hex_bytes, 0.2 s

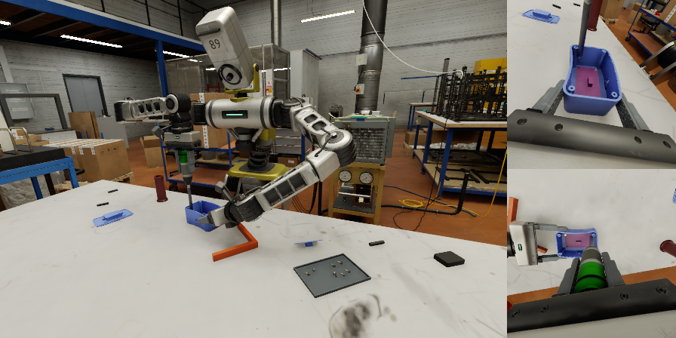R -234 207 759, -1 100 0, -90 0 43, 35. L -151 366 720, -62 42 66, 73 -1 69, 81. Base. Camera 406, -1 28 96, 100 5 0

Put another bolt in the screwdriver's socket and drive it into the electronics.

7F77FA8A2800800800C6B8008008008008008005AA800800800
